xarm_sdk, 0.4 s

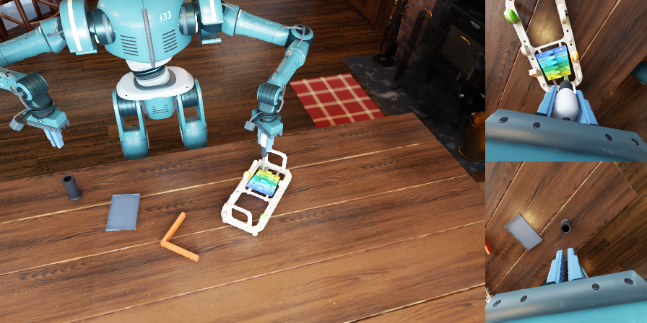R 330 -331 243, 0 0 -100, -56 -83 0, 8. L 425 318 176, 0 0 -100, -95 -31 0, 34. Base. Camera 1309 -23 1074, -66 20 -72, 26 96 2
right.set_servo_cartesian([329.8, -331.1, 243.4, -179.9, 0.0, -33.9])
right.set_gripper_position(63)
left.set_servo_cartesian([424.6, 318.3, 176.3, -180.0, 0.2, -71.9])
left.set_gripper_position(264)
base.move(0.0, 0.0, 0.0)

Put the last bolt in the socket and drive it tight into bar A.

right.set_servo_cartesian([329.6, -331.1, 243.4, -179.9, 0.0, -33.9])
right.set_gripper_position(70)
left.set_servo_cartesian([423.0, 315.1, 177.5, -180.0, 0.2, -71.9])
left.set_gripper_position(0)
base.move(-0.1, -0.2, 0.0)
